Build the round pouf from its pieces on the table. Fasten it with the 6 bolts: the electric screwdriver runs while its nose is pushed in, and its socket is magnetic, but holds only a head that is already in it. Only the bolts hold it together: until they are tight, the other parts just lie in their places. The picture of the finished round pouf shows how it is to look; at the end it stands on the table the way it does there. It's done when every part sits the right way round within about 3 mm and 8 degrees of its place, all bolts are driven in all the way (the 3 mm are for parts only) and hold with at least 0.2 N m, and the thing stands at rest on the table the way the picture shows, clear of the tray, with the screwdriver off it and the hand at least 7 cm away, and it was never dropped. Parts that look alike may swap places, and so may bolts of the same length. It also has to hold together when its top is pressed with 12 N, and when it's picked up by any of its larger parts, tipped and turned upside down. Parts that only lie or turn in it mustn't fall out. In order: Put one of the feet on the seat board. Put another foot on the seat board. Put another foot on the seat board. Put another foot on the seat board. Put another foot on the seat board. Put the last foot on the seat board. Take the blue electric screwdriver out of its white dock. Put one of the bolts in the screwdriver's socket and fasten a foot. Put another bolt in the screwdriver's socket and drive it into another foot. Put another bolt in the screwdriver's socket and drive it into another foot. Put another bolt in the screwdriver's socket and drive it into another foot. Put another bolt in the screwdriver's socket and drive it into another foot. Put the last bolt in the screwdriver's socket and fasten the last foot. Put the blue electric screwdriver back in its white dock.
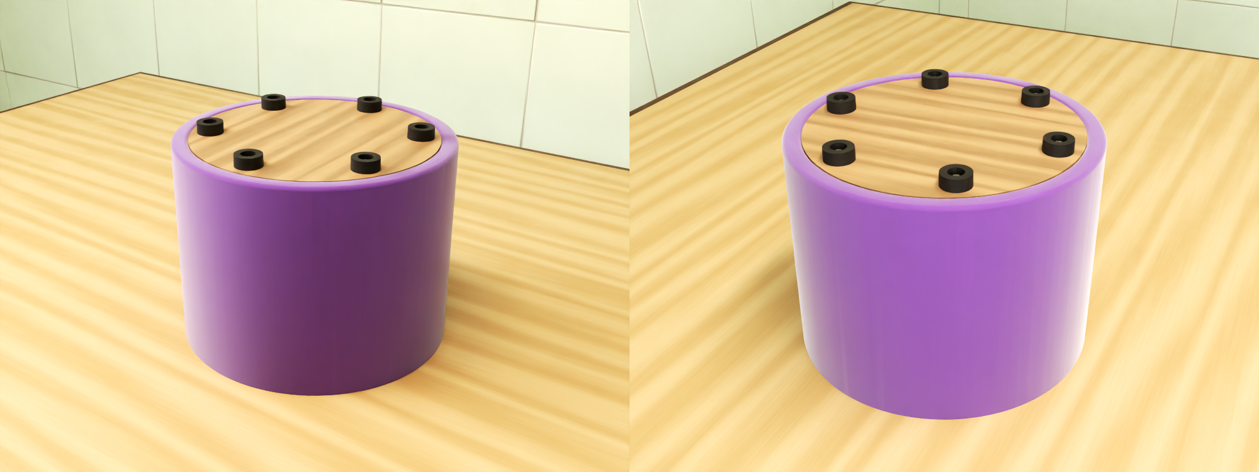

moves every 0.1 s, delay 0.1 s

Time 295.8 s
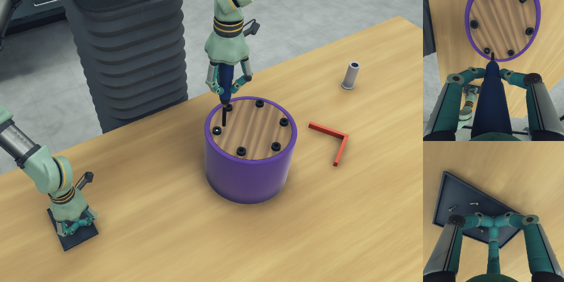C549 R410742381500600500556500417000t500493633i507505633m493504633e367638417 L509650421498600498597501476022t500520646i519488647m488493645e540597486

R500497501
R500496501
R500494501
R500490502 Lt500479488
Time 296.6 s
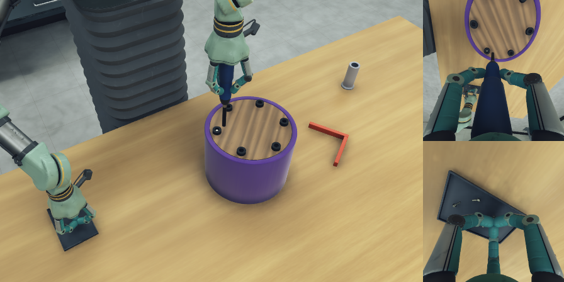C549 R410738381500600500556500417000t500493632i507505633m493504633e365636416 L509650421498600498597501476022t500520646i519488647m488493645e540597486

R500487502
R500491502
Ri495496496
hold
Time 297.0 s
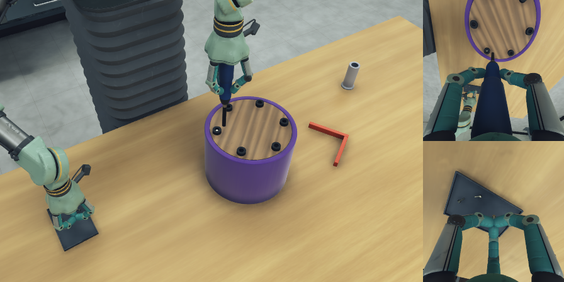C549 R410733381500600500556500417000t500493633i507505633m493504633e364633416 L509650421498600498597501476022t500520646i519488647m488493645e540597486

hold
hold
hold
Lm524512481
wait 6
R500500501
R500503501
R500506501
R500508501
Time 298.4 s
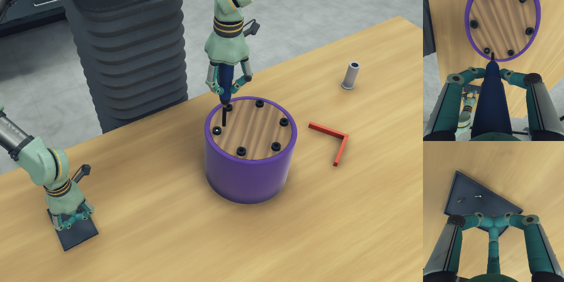C549 R410734381500600500556500417000t500493633i507505633m493504633e364633416 L509650421498600498597501476022t500520646i519488647m488493645e540597486

R501510501
R501511502
R500511502
R500509503
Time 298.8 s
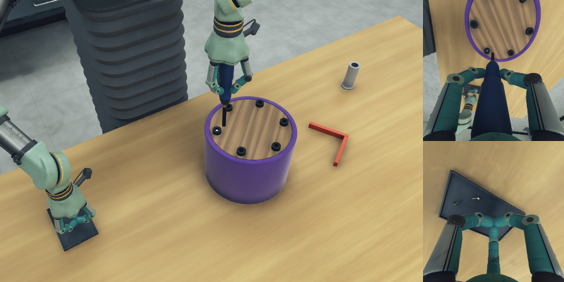C549 R410738381500600500556500417000t500493633i507505633m493504633e366636416 L509650421498600498597501476022t500520646i519488647m488493645e540597486

R500507502
R500504502
hold
hold
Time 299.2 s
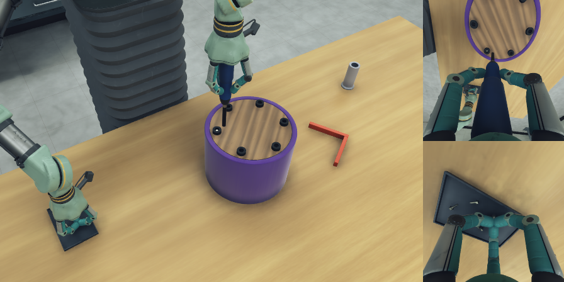C549 R410741381500600500556500417000t500493633i507505633m493504633e367638417 L509650421498600498597501476022t500520646i519488647m488493645e540597486

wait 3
Ri496495496
hold
Ri496496497m505497497
Rt500502499i498498499m502499499
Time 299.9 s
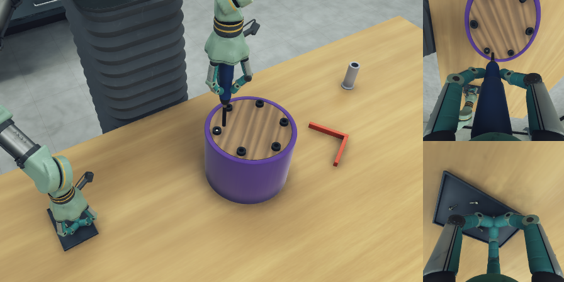C549 R410741381500600500556500417000t500493633i507505633m493504633e367638417 L509650421498600498597501476022t500520646i519488647m488493645e540597486

Rt500499500i500501500m499500500
Rt500498500i502501500m498501500
Rt500497500i503502500m497502500
Rt500494500i505502500m496502500
